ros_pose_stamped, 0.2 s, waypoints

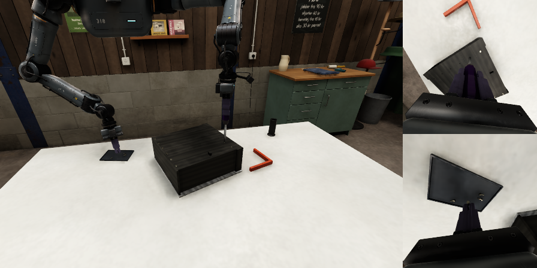R 257 -109 44, 32 11 -94, -26 96 3, 2. L 487 391 282, 0 0 -100, 88 -47 0, 27. Base. Camera 1208 74 581, -85 24 -46, 28 96 -2
right_pose: {position: {x: 0.2565, y: -0.1088, z: 0.0435}, orientation: {x: -0.129, y: 0.977, z: 0.035, w: 0.168}}
right_gripper: {position: 0.0019}
left_pose: {position: {x: 0.4874, y: 0.3913, z: 0.2822}, orientation: {x: 0.859, y: 0.513, z: 0.000, w: 0.002}}
left_gripper: {position: 0.0273}
base: {forward: 0.0000, left: 0.0000, turn_left: 0.000}

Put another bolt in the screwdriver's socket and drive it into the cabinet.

right_pose: {position: {x: 0.2701, y: -0.1031, z: 0.0545}, orientation: {x: -0.073, y: 0.983, z: 0.078, w: 0.152}}
right_gripper: {position: 0.0000}
left_pose: {position: {x: 0.4873, y: 0.3913, z: 0.2772}, orientation: {x: 0.859, y: 0.512, z: 0.001, w: 0.001}}
left_gripper: {position: 0.0000}
